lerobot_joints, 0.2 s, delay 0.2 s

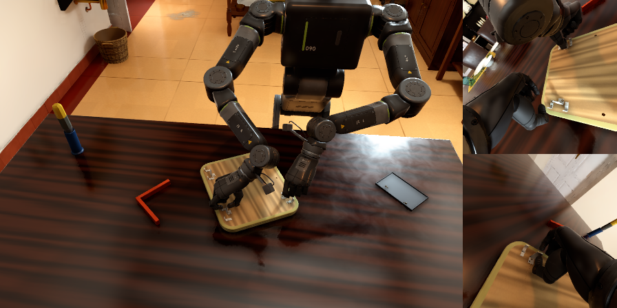R joints 70 26 -87 62 34 -91 112, 603 -296 47, 4 -12 -99, 37 -92 13, 5, tips 17 32 107, 18 62 107, 7 44 74, -10 40 66, -22 39 59. L joints 73 8 -90 76 45 -56 49, 541 -85 80, 0 0 -100, -87 49 0, 13, tips 18 -27 106, 17 -67 108, 6 -43 74, -10 -41 66, -21 -39 59. Torso joints 307. Base. Camera 1301 -191 943, -73 -9 -68, -11 99 -1
{"right_j1.pos": 69.7, "right_j2.pos": 25.5, "right_j3.pos": -87.4, "right_j4.pos": 62.1, "right_j5.pos": 33.9, "right_j6.pos": -90.6, "right_j7.pos": 112.2, "right_grip.pos": 6, "right_thumb_x.pos": 17.3, "right_thumb_y.pos": 32.4, "right_thumb_z.pos": 106.5, "right_index_x.pos": 18.3, "right_index_y.pos": 61.9, "right_index_z.pos": 107.4, "right_middle_x.pos": 6.6, "right_middle_y.pos": 43.7, "right_middle_z.pos": 74.1, "right_ring_x.pos": -9.8, "right_ring_y.pos": 40.2, "right_ring_z.pos": 65.8, "right_little_x.pos": -21.6, "right_little_y.pos": 39.4, "right_little_z.pos": 59.3, "left_j1.pos": 72.5, "left_j2.pos": 8.5, "left_j3.pos": -89.8, "left_j4.pos": 75.9, "left_j5.pos": 44.6, "left_j6.pos": -55.8, "left_j7.pos": 49.0, "left_grip.pos": 13, "left_thumb_x.pos": 17.6, "left_thumb_y.pos": -27.3, "left_thumb_z.pos": 106.2, "left_index_x.pos": 17.2, "left_index_y.pos": -66.9, "left_index_z.pos": 108.1, "left_middle_x.pos": 6.3, "left_middle_y.pos": -43.5, "left_middle_z.pos": 74.0, "left_ring_x.pos": -9.7, "left_ring_y.pos": -40.6, "left_ring_z.pos": 65.7, "left_little_x.pos": -21.5, "left_little_y.pos": -39.3, "left_little_z.pos": 59.4, "t1.pos": 307.3, "forward.pos": 0.0, "left.pos": 0.0, "turn_left.pos": 0.0}

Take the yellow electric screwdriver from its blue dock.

{"right_j1.pos": 72.4, "right_j2.pos": 30.0, "right_j3.pos": -85.5, "right_j4.pos": 67.4, "right_j5.pos": 34.9, "right_j6.pos": -93.5, "right_j7.pos": 109.5, "right_grip.pos": 6, "right_thumb_x.pos": 17.3, "right_thumb_y.pos": 31.8, "right_thumb_z.pos": 106.5, "right_index_x.pos": 18.3, "right_index_y.pos": 61.9, "right_index_z.pos": 107.4, "right_middle_x.pos": 6.6, "right_middle_y.pos": 43.8, "right_middle_z.pos": 74.2, "right_ring_x.pos": -9.8, "right_ring_y.pos": 40.7, "right_ring_z.pos": 65.6, "right_little_x.pos": -21.4, "right_little_y.pos": 39.3, "right_little_z.pos": 59.1, "left_j1.pos": 72.5, "left_j2.pos": 8.5, "left_j3.pos": -89.8, "left_j4.pos": 75.9, "left_j5.pos": 44.6, "left_j6.pos": -55.8, "left_j7.pos": 49.0, "left_grip.pos": 14, "left_thumb_x.pos": 17.5, "left_thumb_y.pos": -27.3, "left_thumb_z.pos": 106.2, "left_index_x.pos": 17.0, "left_index_y.pos": -66.8, "left_index_z.pos": 108.0, "left_middle_x.pos": 6.3, "left_middle_y.pos": -43.2, "left_middle_z.pos": 73.3, "left_ring_x.pos": -9.7, "left_ring_y.pos": -40.6, "left_ring_z.pos": 65.5, "left_little_x.pos": -20.7, "left_little_y.pos": -38.8, "left_little_z.pos": 59.1, "t1.pos": 307.3, "forward.pos": 0.0, "left.pos": 0.0, "turn_left.pos": 0.0}
